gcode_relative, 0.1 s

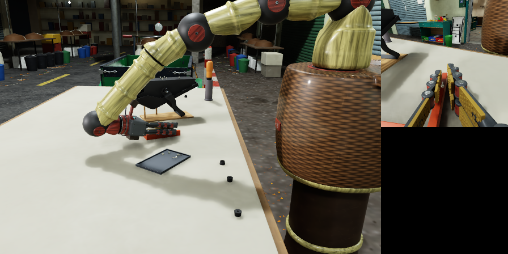R 562 -117 37, -79 -57 -22, -58 82 0, 13. Base. Camera 467 969 400, 2 -95 -31, -100 -2 1

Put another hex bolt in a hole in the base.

G91 G1 X-0.7 Y0.6 Z-1.3
